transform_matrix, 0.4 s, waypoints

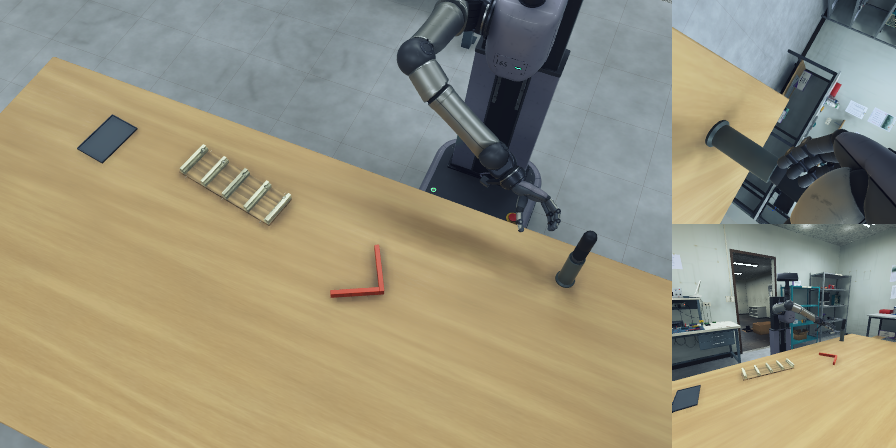R 517 207 129, 78 41 -47, -49 87 -7, 60, tips 13 3 104, 17 76 105, 3 76 105, -11 76 102. Base. Camera 1511 154 1552, -48 -23 -85, -42 91 -1
matrix: -0.380 -0.495 0.782 0.517 -0.286 0.866 0.410 0.207 -0.880 -0.068 -0.470 0.129; gripper: 0.060; thumb: 0.013 0.003 0.104; index: 0.017 0.076 0.105; middle: 0.003 0.076 0.105; ring: -0.011 0.076 0.102
base: 0.000 0.000 0.000

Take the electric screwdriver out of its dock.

matrix: -0.381 -0.495 0.781 0.517 -0.285 0.866 0.410 0.207 -0.880 -0.066 -0.471 0.129; index: 0.018 0.075 0.105
base: -0.027 0.073 0.001
